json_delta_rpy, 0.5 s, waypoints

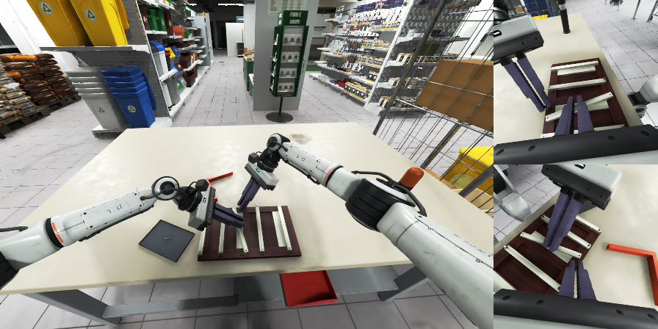R 553 -17 33, -24 49 -84, 90 44 0, 6. L 475 -4 38, -1 -75 -66, -100 1 0, 8. Base. Head -4 38. Camera 156 -6 530, 79 -5 -61, -7 -100 0

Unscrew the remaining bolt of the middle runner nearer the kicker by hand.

{"right": {"position": {"x": 0.3, "y": -0.3, "z": 1.6}, "rotation": {"roll": 0.2, "pitch": 0.1, "yaw": 0.0}, "grip": 0.00}, "left": {"position": {"x": -1.2, "y": 0.9, "z": -4.8}, "rotation": {"roll": 0.6, "pitch": 0.2, "yaw": -0.1}, "grip": 0.07}, "base": {"forward": 0.0, "left": -0.1, "turn_left": 0.0}}
